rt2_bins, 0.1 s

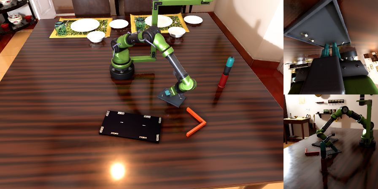R 251 278 21, -56 -31 -76, 48 -88 0, 13. Camera 1111 41 865, -71 6 -70, 9 100 0

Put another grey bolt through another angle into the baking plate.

0 128 128 128 128 127 128 230
